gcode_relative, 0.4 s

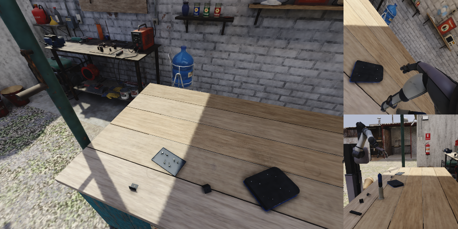R 441 -329 316, 0 0 -100, 100 0 0, 81, tips 13 -11 103, 20 89 104, 5 89 105, -9 34 56. Base. Head 20 40. Camera 131 28 653, 72 26 -64, 34 -94 0

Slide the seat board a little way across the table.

G91 G1 X4.0 Y1.7 Z-6.2 A0.5 B0.0 C-1.3 S73.1
M100 (thumb) 0.1 8.1 0.9
M100 (index) -0.1 -11.5 1.0
M100 (middle) -0.1 -8.5 0.0
